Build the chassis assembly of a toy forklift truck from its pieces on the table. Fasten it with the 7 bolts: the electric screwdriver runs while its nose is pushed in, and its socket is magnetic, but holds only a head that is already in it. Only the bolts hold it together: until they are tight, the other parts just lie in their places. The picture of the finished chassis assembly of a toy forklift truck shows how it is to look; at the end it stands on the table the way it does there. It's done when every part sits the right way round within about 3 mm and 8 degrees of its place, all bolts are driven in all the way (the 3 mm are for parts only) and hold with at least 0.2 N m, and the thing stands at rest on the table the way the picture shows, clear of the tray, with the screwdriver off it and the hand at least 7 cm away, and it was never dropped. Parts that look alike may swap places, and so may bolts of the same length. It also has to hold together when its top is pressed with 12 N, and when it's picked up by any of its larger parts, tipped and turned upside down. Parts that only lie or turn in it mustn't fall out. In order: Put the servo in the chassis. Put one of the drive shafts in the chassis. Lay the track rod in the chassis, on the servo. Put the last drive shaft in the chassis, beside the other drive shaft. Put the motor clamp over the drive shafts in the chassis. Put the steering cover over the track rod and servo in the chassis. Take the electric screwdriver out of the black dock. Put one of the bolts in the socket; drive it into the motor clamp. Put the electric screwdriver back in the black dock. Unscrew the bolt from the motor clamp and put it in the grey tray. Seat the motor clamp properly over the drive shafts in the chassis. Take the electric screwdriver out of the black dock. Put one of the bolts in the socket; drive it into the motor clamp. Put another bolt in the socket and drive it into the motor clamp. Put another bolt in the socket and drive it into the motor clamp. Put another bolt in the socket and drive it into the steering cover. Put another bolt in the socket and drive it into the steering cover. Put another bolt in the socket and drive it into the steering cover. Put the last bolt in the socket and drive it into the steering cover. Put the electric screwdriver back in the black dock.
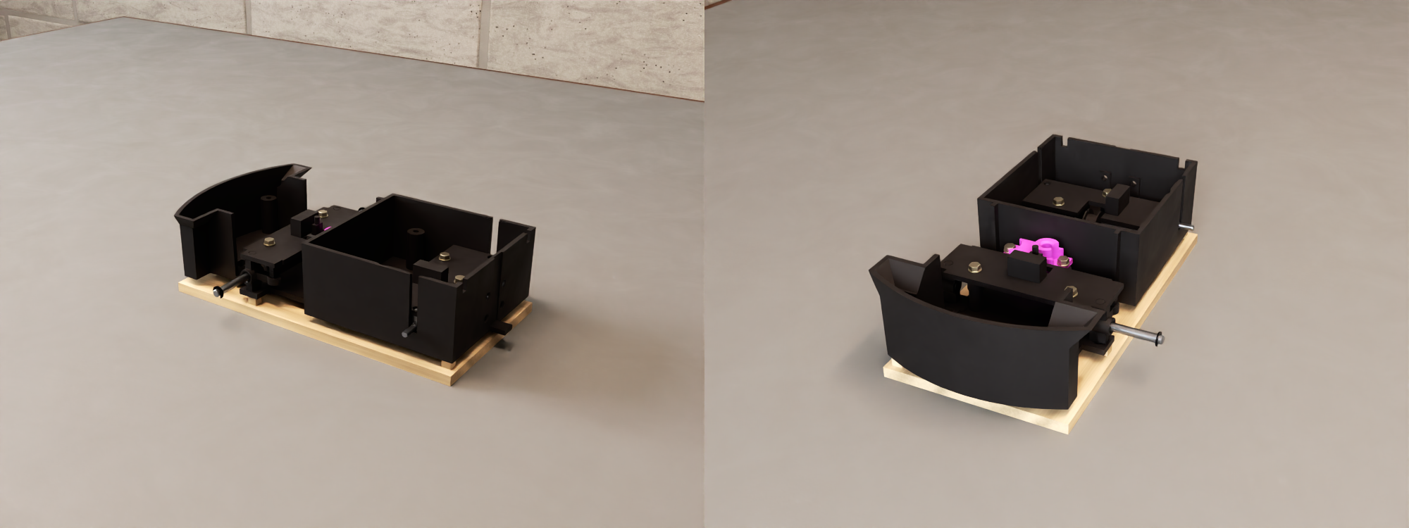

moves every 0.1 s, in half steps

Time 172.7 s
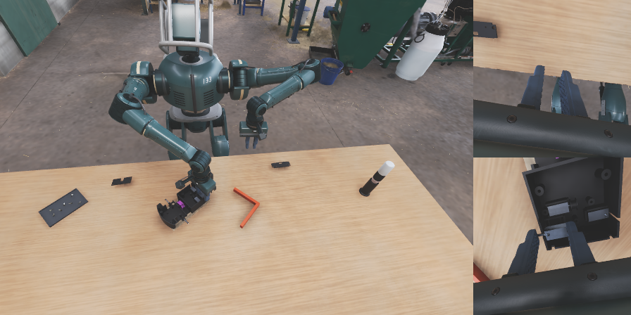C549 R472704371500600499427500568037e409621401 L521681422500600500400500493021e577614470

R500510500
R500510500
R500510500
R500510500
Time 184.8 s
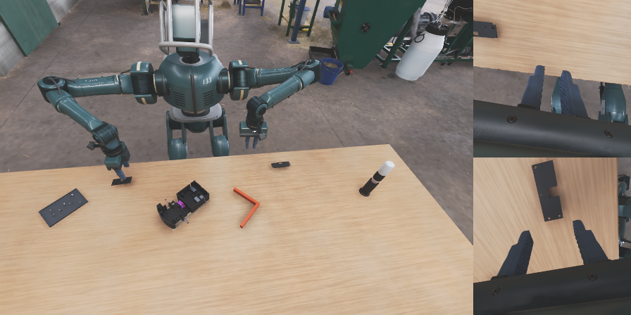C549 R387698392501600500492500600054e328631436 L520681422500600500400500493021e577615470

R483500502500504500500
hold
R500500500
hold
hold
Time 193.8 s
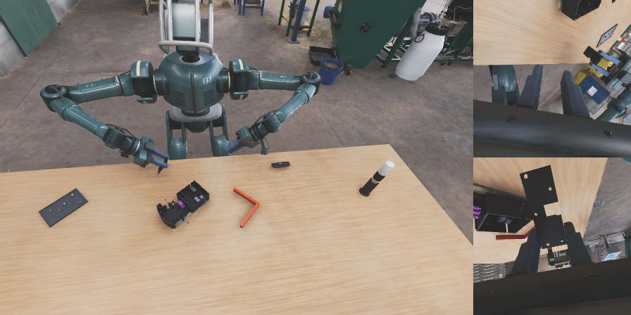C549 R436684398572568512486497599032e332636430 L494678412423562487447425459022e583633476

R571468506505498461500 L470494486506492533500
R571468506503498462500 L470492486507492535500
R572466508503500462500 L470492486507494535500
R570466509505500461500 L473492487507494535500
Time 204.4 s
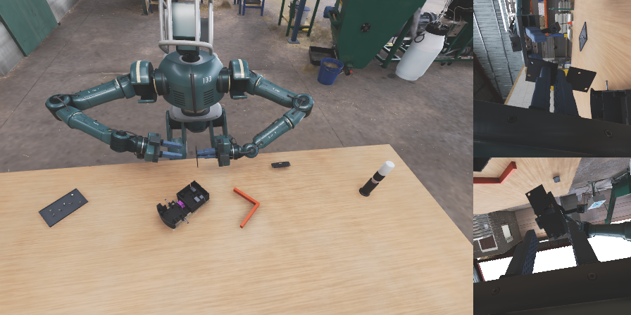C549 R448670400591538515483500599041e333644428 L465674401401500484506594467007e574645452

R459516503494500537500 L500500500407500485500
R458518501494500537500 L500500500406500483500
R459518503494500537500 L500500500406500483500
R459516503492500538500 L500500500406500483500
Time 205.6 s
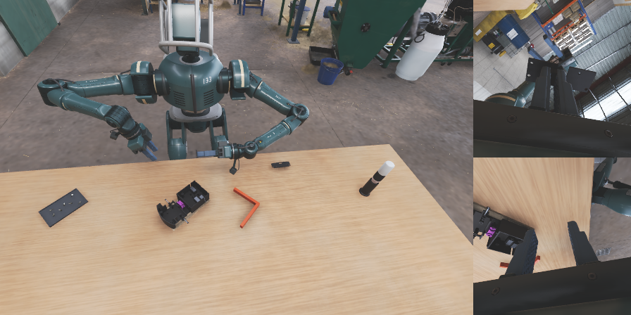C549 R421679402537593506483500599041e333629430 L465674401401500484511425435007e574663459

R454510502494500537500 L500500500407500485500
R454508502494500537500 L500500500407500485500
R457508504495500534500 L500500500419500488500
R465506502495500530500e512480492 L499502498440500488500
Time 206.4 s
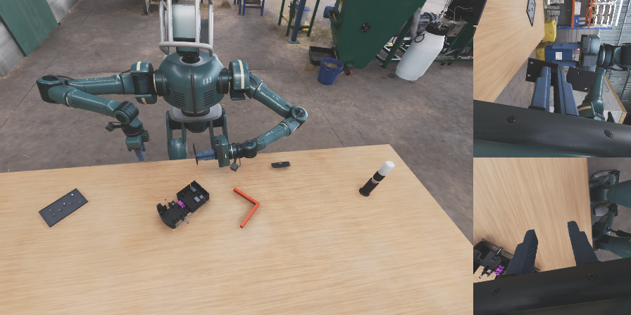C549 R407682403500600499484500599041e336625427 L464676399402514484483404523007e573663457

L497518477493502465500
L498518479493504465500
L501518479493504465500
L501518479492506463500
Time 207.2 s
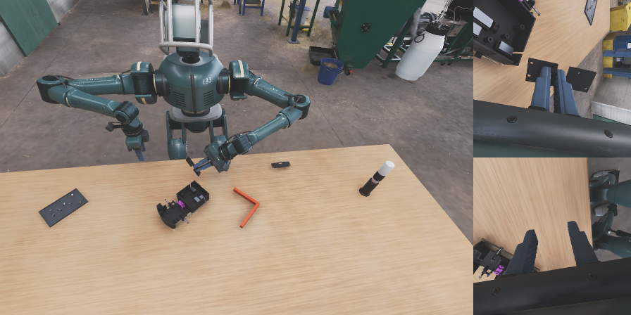C549 R407682403500600500484500599041e336625428 L463683390419557487443426536007e566638442

L501516479493510465500
L501516479494510467500
L502516481496510466500
L503514480496510466500
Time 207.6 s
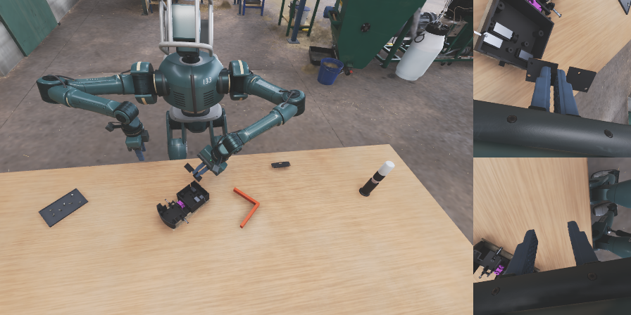C549 R407682403500600500484500599041e336625428 L464688385437577490428447545007e557628435

L503512480496512466500
L504514482499512467500
L503514480499512467500
L503514480499514467500
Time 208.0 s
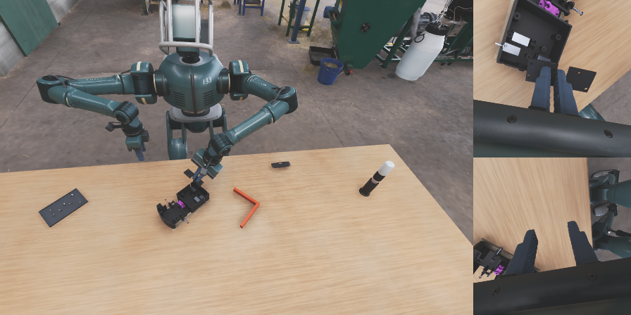C549 R407682403500600500484500599041e336625428 L465690382455589493422464551007e546622429

L503512480500514466500
L503514480500514466500
L503514480501514468500e432484477
L503514480503514467500
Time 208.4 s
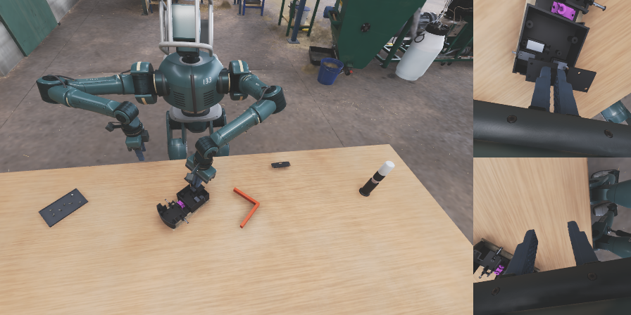C549 R407682403500600500484500599041e336624427 L465693377477597497422484560007e532619424

L502516481502514470500
L502526483503512471500
L501530488502506483500
L500530496
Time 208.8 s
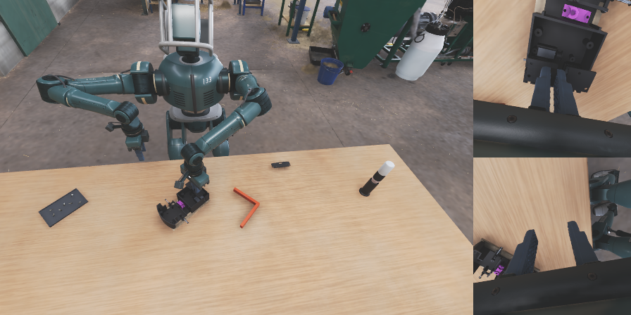C549 R407682403500600500484500599041e336624427 L465698373500600501426499567007e520621420

L502520499
hold
hold
hold
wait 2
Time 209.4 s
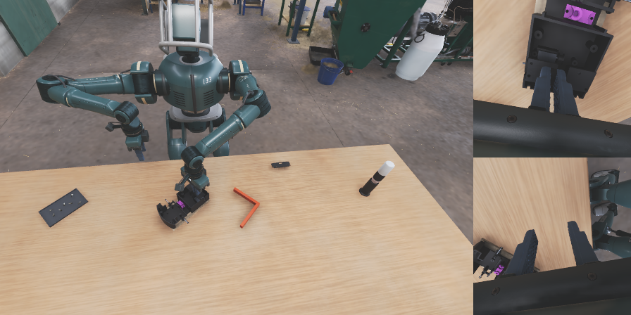C549 R407682403500600500484500599041e336624427 L466701373500600500426499567007e519622420

L498500501499502498500
hold
L500500500500500500500
hold
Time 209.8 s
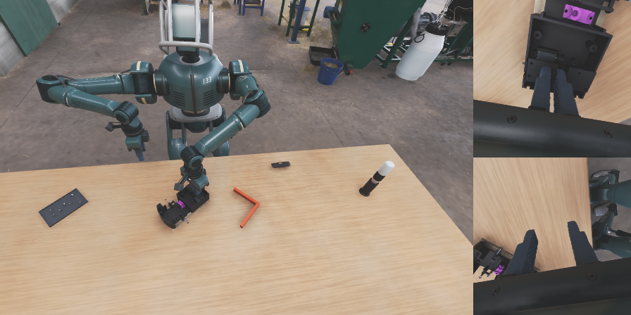C549 R407682403500600500484500599041e336624428 L465701373500600500426500568007e519622420

hold
L500502500
L501506502500502500500
L501510502
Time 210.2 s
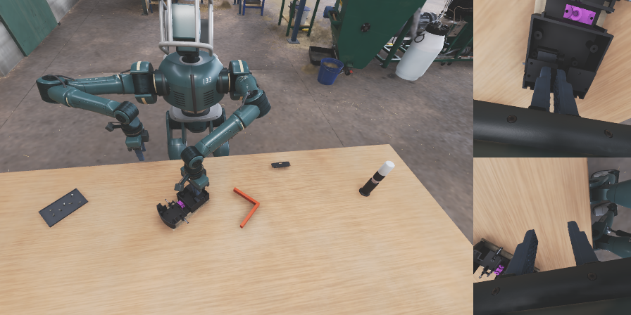C549 R407682403500600500484500599041e336624428 L466701373500600500426500568007e519622419

L500512500
L499512498
L500512500
L500510500
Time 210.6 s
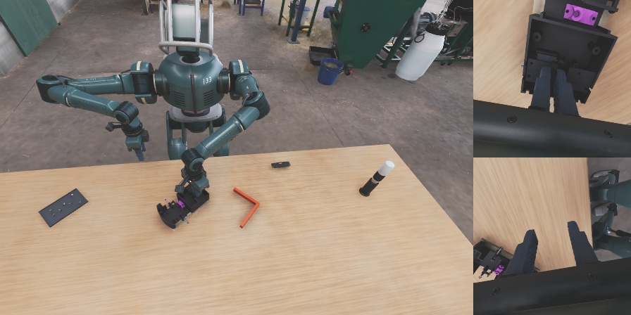C549 R407682403500600500484500599041e336624428 L466704373500600500427500568007e519624419

L500508500
L502508499
L502510499
L502512499
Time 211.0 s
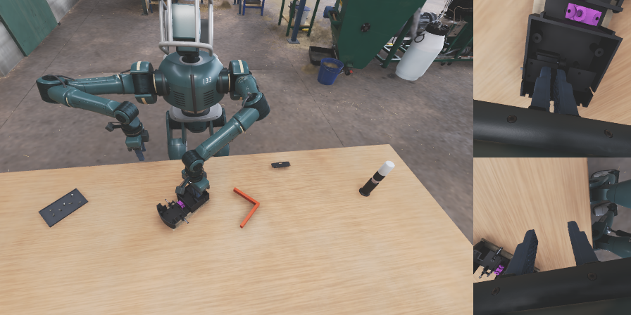C549 R407682403500600500484500599041e336624428 L466706373500600500427500568007e519625419

L500510500
L500506500
hold
hold
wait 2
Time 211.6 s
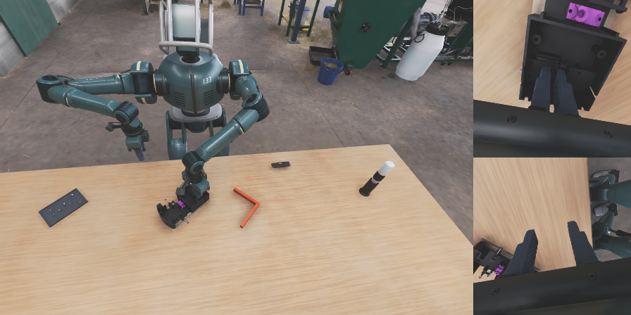C549 R407682403500600500484500599041e336624427 L466707373500600500427500568007e519625419

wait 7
L500502500
L499504498500498500500
L499506498
L500506500
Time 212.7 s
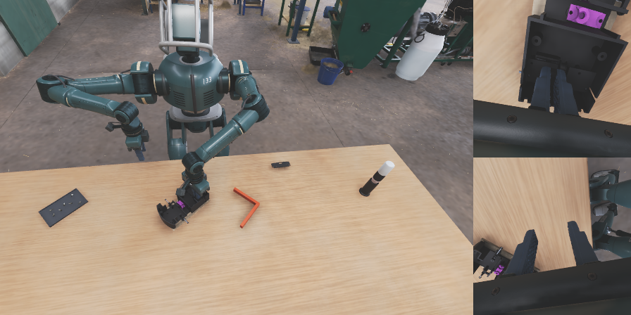C549 R407682403500600500484500599041e336624428 L466708373500600500426500567007e519626418

L500504500
L499506498
hold
L500500500
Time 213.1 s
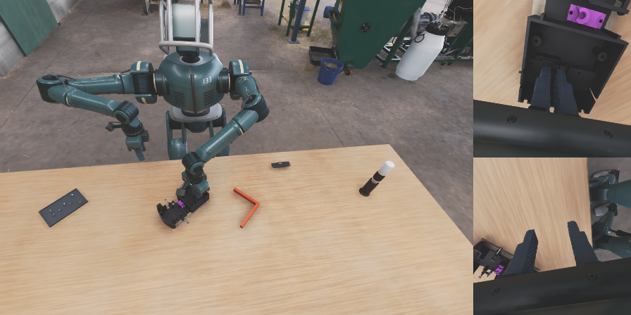C549 R407682403500600500484500599041e336624427 L466708373500600500426500567007e519626418

hold
hold
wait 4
L500500500500500500508
hold
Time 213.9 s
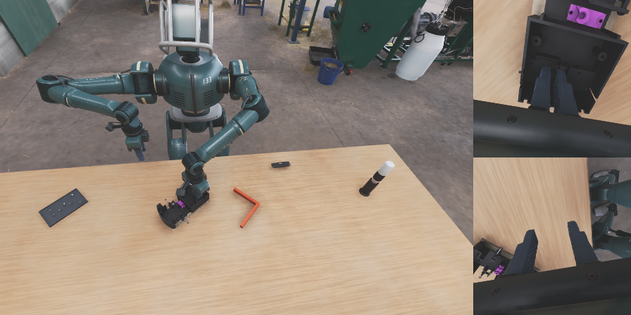C549 R407682403500600500484500599041e336624428 L466708373500600500426500567007e519626418

hold
hold
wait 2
L500498500
L500490500
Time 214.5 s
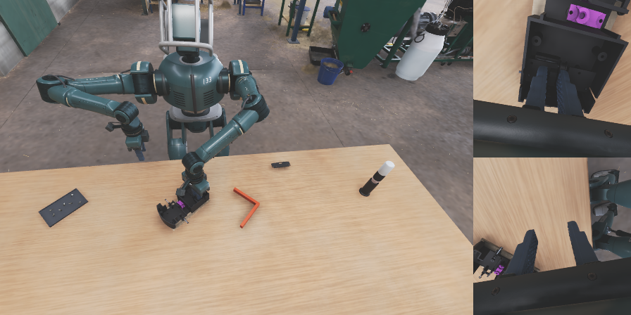C549 R407682403500600500484500599041e336624427 L466708373500600500426500567015e519626418

L500478500
L500468500
L500460500
L501450502
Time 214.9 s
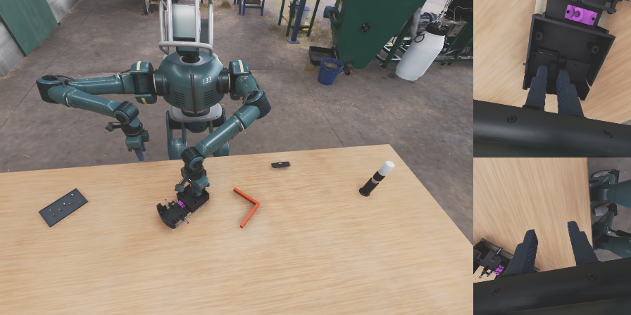C549 R407682403500600500484500599041e336624427 L466700373500600500426500567015e519623419

L501450502
L501460502
L500476500
hold
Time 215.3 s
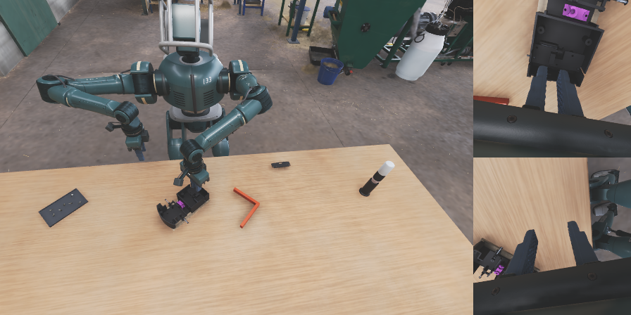C549 R407682403500600500484500599041e336624427 L466693373500600500426500567015e520618421

hold
L500500500
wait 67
L505500506500496500507
L515500515500492500500
L530502527500484500517
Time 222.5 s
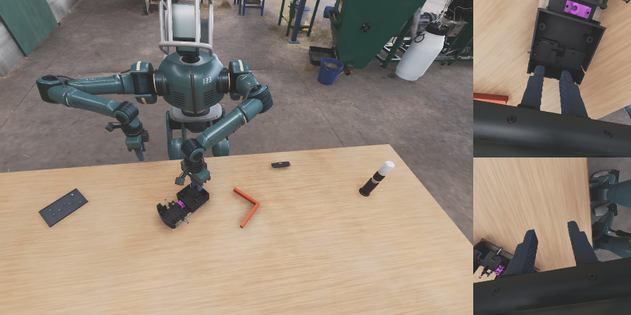C549 R407682403500600500484500599041e336624427 L467693374500600500425500566021e522617421

L544506538500476500500
L552506548500470500518
L553506551500468500500
L552508552500468500520e551472532
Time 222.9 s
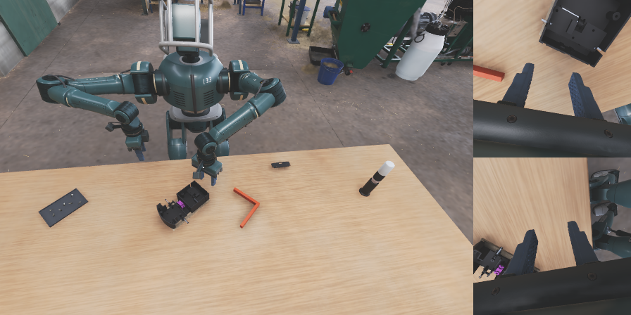C549 R407682403500600500484500599041e336624428 L478694384500600500412500548048e534613426

L554508553500468500500
L556508552502468499519
L556506552502468499500
L555506555500468500519
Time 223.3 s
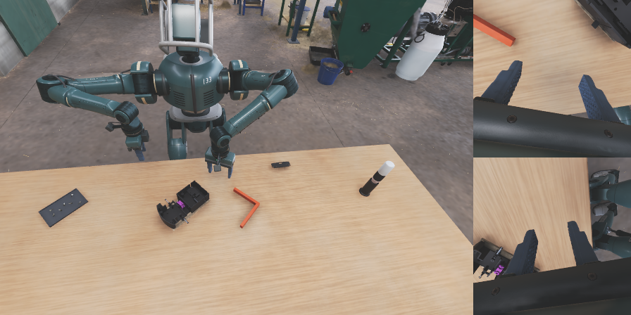C549 R407682403500600500484500599041e336624428 L490696395500600500403500525076e545608434

L555506555500470500500e558498542
L554506553503470501519e567520542
L553506551502468499500e569530546
L552508552500468500511e566532549
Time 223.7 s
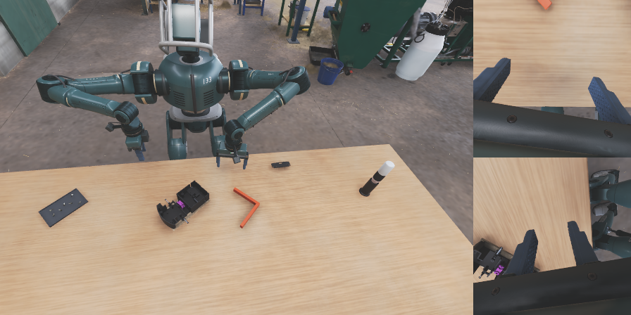C549 R407682403500600500484500599041e336625428 L502697407500600500400500502104e559611444

L552508552500468500500e563532553
L548508545502472499500e553530549
L535506534502480499500e539530541
L519500519502488499500
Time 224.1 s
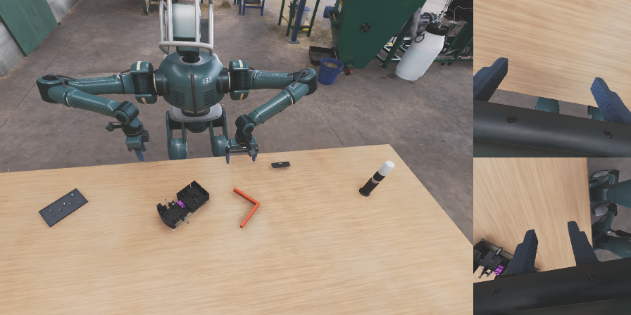C549 R407682403500600500484500599041e336625428 L511698416500600500402500482110e570617455

L509498509e512512510
hold
hold
hold
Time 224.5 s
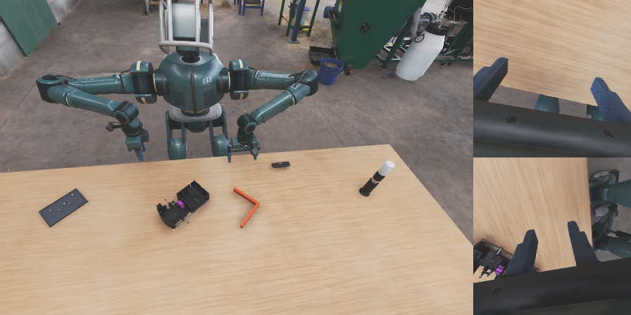C549 R407682403500600500484500599041e336624427 L513698418500600500402500480110e572619456

hold
B500502500
B500506500
B500512500
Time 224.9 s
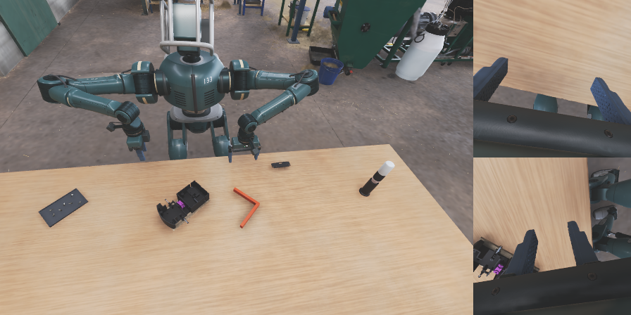C549 R409682403500600500483500599041e337624428 L514698418500600500402500480110e573619456

B500518500
B500523500
B501527500
B501530500
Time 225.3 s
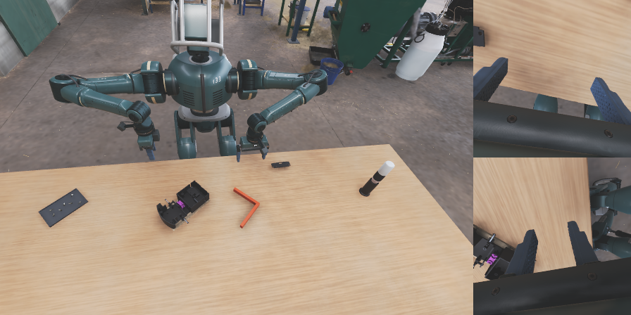C549 R419682405500600500484500599041e346624429 L524698419500600500402500480110e582619457

B501533500
B500535499
B500536499
B500536500
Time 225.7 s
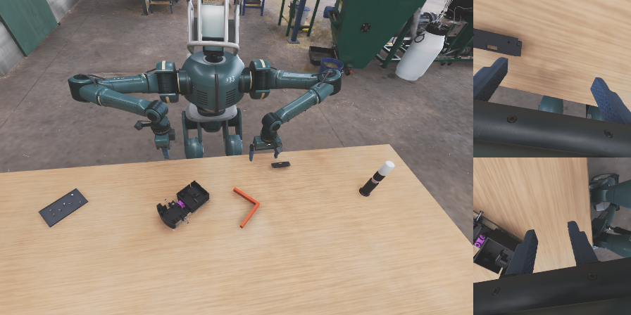C549 R434682407500600500484500599041e361624432 L539698422500600500402500480110e597619459

B501535500
B501533500
B500531500
B500527500
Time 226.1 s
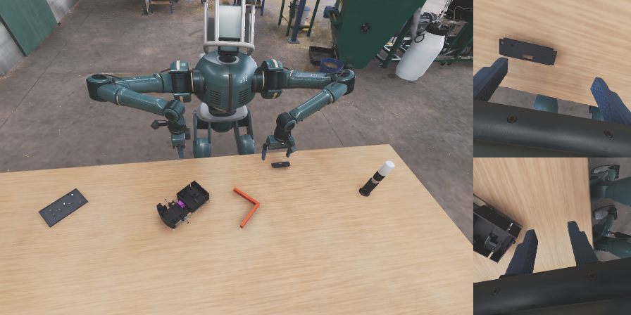C549 R448682410500600500484500599041e375624434 L553698424500600500402500480110e611619462

B500523500
B501518500
B500513500
B500507500
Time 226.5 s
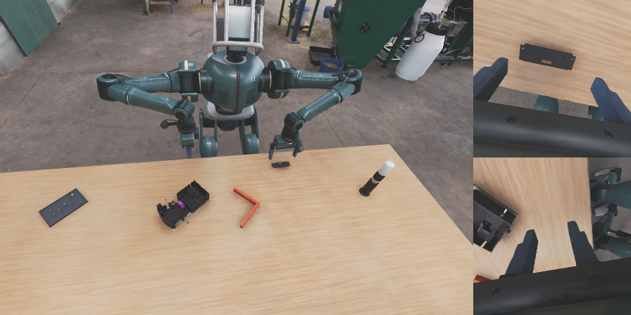C549 R455682410500600500484500599041e383624435 L560698425500600500402500480110e619619463

hold
hold
hold
hold
hold
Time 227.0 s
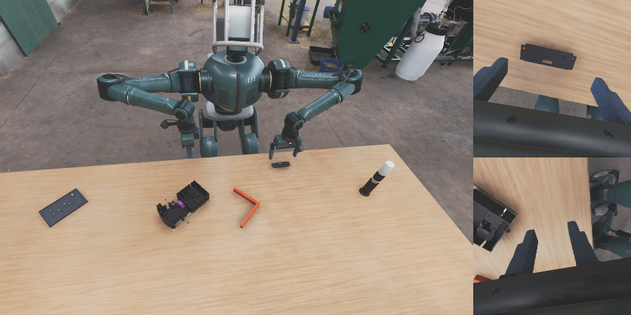C549 R455682411500600500484500599041e384624435 L560698425500600500402500480110e620619463

hold
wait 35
L500506500
L500516500
L503530501
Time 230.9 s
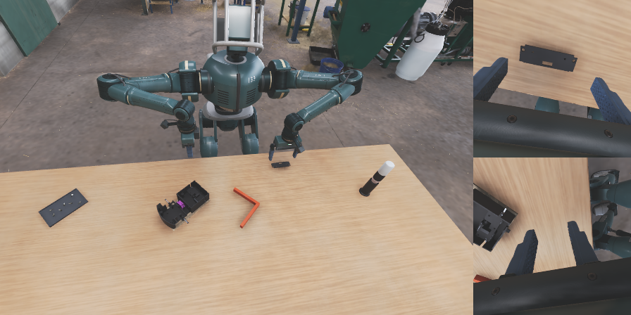C549 R455682411500600500484500599041e384624435 L561701425500600500402500480110e620620463

L505546502
L505554502500498500497
L506554503e505538493
L504546503498500501495
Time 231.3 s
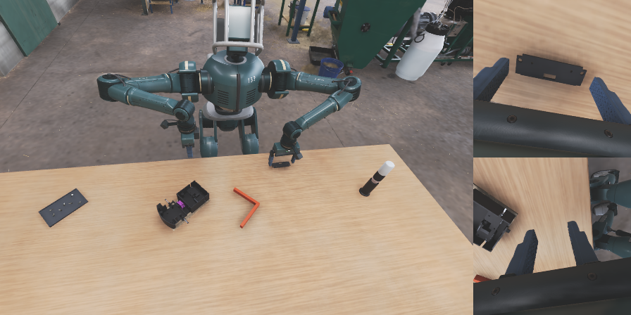C549 R455682411500600500484500599041e384624435 L562712425500600501402500479105e620626460

L501534502
L499522503
hold
L500502500
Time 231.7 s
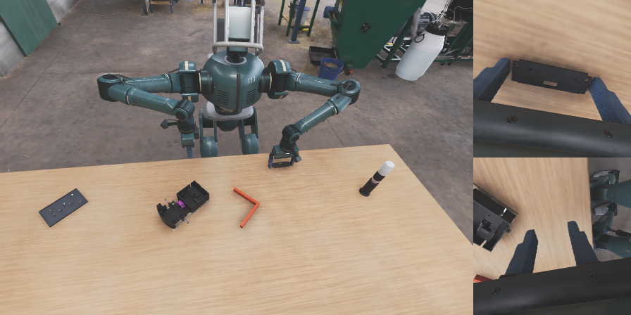C549 R455682411500600500484500599041e384625435 L562716426500600500402500479105e620629460

hold
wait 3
L500500500500500500496
hold
L500500500500500500496
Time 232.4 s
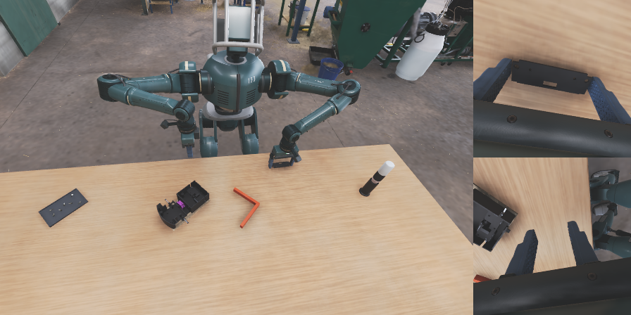C549 R455682411500600500484500599041e384625435 L562716426500600500402500479097e620629460

hold
L500500500500500500496
hold
L500500500500500500496
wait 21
